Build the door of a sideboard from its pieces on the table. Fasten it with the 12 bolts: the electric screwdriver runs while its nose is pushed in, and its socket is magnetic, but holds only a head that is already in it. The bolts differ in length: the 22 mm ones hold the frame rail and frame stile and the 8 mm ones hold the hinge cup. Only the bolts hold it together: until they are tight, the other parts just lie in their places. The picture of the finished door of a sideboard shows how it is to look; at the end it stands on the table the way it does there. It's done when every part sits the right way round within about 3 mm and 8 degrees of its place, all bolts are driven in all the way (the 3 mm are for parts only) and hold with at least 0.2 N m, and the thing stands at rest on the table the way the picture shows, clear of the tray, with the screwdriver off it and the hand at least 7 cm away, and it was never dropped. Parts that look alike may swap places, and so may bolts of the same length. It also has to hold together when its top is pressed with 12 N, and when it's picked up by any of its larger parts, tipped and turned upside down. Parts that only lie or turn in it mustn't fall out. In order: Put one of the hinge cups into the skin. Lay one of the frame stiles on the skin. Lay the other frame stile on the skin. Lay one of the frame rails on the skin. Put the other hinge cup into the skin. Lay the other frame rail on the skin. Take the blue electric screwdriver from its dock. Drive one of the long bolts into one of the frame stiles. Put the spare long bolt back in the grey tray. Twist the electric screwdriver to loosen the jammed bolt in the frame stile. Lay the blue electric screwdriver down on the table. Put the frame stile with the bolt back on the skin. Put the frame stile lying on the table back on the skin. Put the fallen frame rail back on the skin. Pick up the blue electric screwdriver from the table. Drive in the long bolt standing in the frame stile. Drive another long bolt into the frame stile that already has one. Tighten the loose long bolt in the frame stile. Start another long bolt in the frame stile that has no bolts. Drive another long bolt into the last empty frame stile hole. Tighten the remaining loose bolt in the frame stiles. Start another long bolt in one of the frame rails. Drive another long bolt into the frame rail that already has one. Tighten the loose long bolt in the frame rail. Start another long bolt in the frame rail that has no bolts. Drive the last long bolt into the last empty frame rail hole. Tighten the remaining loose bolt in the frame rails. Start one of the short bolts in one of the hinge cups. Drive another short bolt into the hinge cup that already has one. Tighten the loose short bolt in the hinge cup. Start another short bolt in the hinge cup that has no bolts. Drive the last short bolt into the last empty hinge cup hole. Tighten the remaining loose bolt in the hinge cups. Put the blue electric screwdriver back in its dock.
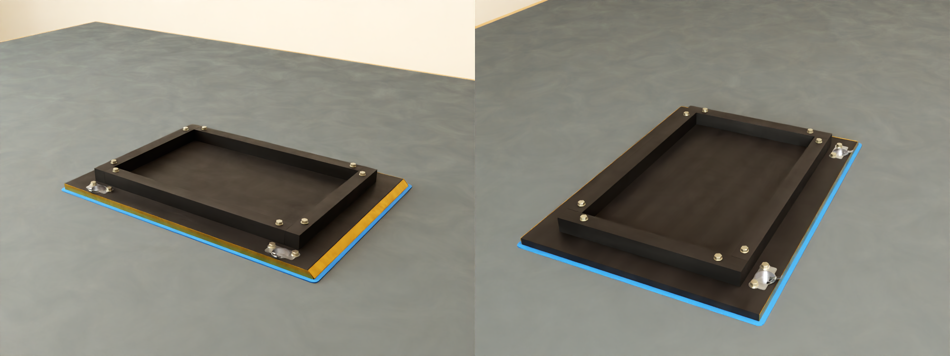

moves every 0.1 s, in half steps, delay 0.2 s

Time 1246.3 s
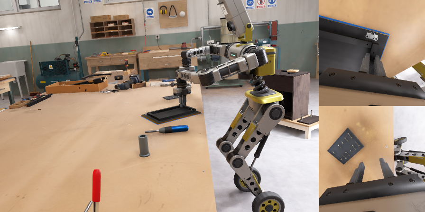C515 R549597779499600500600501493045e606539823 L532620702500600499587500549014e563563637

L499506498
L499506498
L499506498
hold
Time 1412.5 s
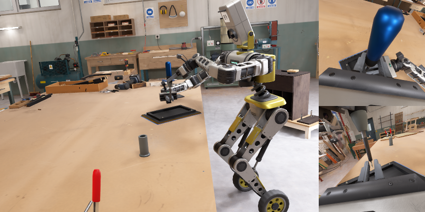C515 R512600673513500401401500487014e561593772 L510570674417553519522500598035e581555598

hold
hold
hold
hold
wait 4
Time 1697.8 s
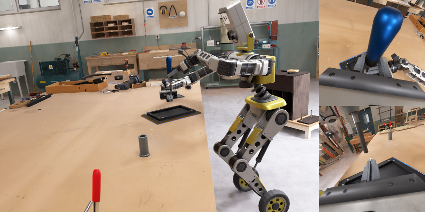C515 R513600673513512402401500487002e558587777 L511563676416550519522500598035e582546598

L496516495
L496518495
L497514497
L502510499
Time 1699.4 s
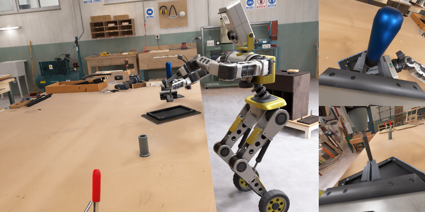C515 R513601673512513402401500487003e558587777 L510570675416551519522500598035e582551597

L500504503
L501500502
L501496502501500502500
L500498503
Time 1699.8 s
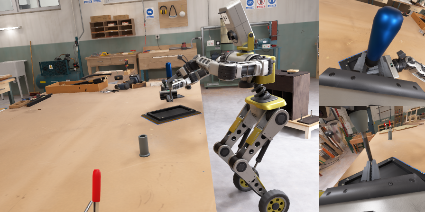C515 R513601674512513402401500488003e558587777 L510571674416551519522500598035e582551597

L500498503
L500500503e500494500
hold
hold
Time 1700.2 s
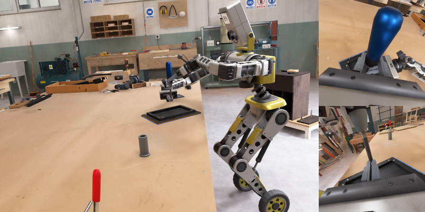C515 R513600674512512402401500488003e558587777 L510570675416550518522501598035e582550597

hold
hold
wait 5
R502498499500500500515
R502498499500500500512
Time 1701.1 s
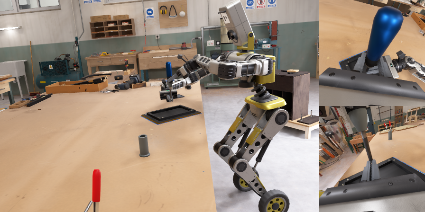C515 R513601674512512402401500487002e558587777 L510570675416551518522501598035e582549597

R500502500500500500500
R498504501
hold
L499492498
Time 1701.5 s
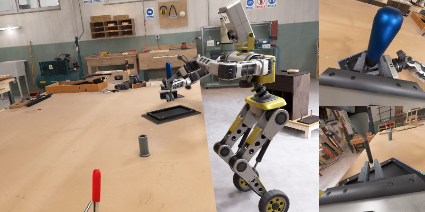C515 R513600673513512402401500487014e558587777 L510571675416551519522500598035e582550597

L499492498
hold
hold
hold
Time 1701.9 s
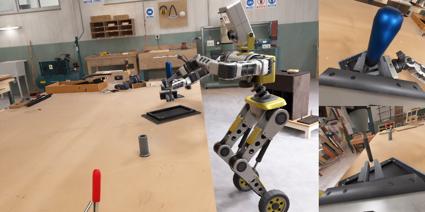C515 R513600673513512402401500487014e558587777 L510570675416550519522500598035e582550597

hold
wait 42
R500500506 L503496500
R499498511 L500494500
R497498527501500502500 L497492500500502500500
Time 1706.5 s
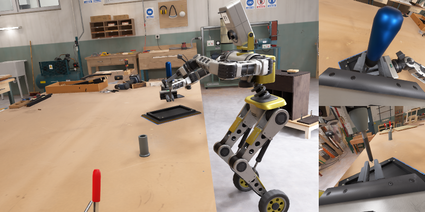C515 R513600673513512402401500487014e558587777 L510570675416550519522500598035e582550597

R495498546505500503500 L491492502500504500500
R494502566512502505497 L476496505501508502500
R494506585521502509500 L455506512501512502500
R493510596529502512497 L434520512500518500500
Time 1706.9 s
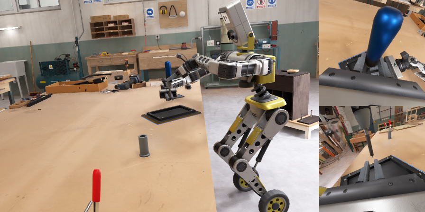C515 R512600681512515402401499488014e559586781 L509569675416551521524500597035e582549597

R493512602534502515500 L418528515500524500500
R493512602536502517500e523444557 L410532515500526500500
R494512603537502515500 L407534517498526501500e476508545
R494510606537502515500e528454545 L411534519500526503500
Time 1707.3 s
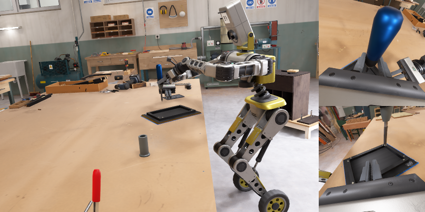C515 R510602701507537407401492489007e564577793 L493573678420551533538499593035e579552601

R495510607537500515500 L421532518501524502500
R494516609537500513500 L438536514501518502500
R494508609539498514500 L458528510501512504500
R495510607539498514500 L478528506500506503500
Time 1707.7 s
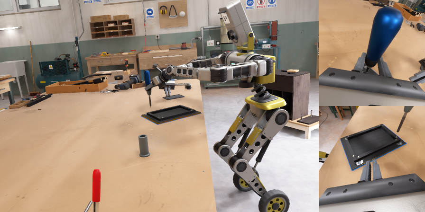C515 R509605724501561421402484487007e570568803 L475581682428551546554499584035e574556612

R492512607537498513500 L490520504
R492512610537498513500 L498508504
R492510610539496511500
R494508609539496511500
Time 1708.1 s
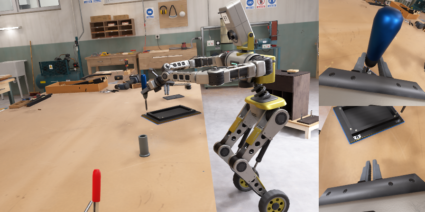C515 R507607747495580440404479480007e576562809 L471587683429550549557500582035e572560618

R494508609539498511500
R492506610540496510500
R491506609539496508500
R491510600536496508500
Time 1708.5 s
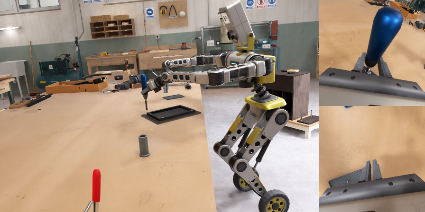C515 R506609771488593465407477472007e580559812 L471587683429550549557500582035e572561618

R495518589532496507500
R499526567524498503500
R500532540515500503500
R500530518
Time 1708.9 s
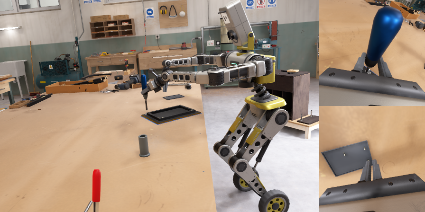C515 R504611789484598486409480464007e583558814 L471587683429550549557500582035e572561618

R500522506503500500500
R498512501
R499506498
hold
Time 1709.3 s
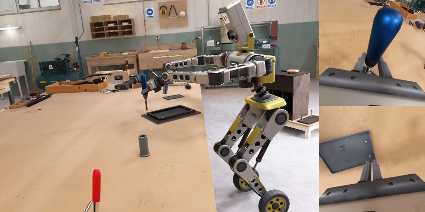C515 R504618795484598493409482463007e584559814 L471587683429550549557500582035e572561618

hold
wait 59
R502504499 L504498502
R500510497 L507500505
R502516496 L509502511
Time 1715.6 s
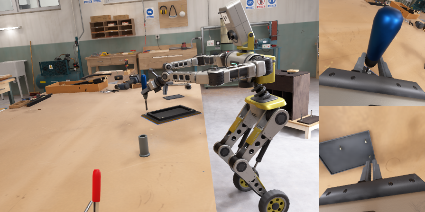C515 R504618795484598493409482463007e583559814 L471587683429550549557500582035e572561618

R503518497e500496500 L510502515
R502516499 L510502515
R500510500 L509504513
R502510499 L507512508
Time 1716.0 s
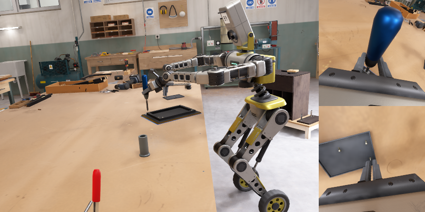C515 R504621794484598493409482463007e583560814 L473588685429550549557500582035e572560618

R500506500 L503514503
R501504502 L502514499
R504502502 L502512499
L502508499
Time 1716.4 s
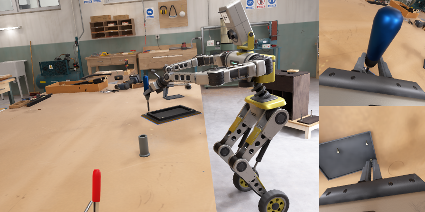C515 R504623794484598493409482463007e583560814 L474590687429550549557500582035e572561618

R504500502 L500504500
R504500502 L500504500
R504500502500500497500 L501504502
R501502502503500492500
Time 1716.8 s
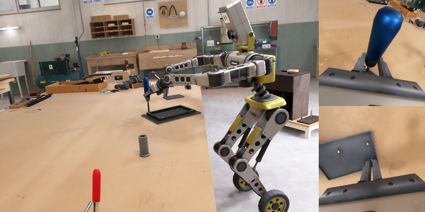C515 R505624794483598493409482463007e584559814 L474592687429550549557500582035e572562618

R498504501507500486500 L503500500
R497504500507500483500
R497504500507500483500 L500502500
R499504498507500486500
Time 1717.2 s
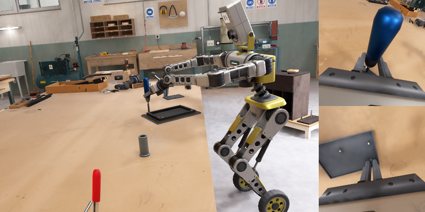C515 R505624794488599495408486462007e581560813 L474593687429550549557500582035e572563618

R500504500505500490500
L500496500
hold
R500504500500500500497
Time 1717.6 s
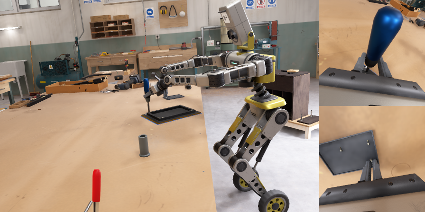C515 R505624794500600500407500462007e576561809 L474594687429550549557500582035e572563618

hold
R500504500
hold
hold
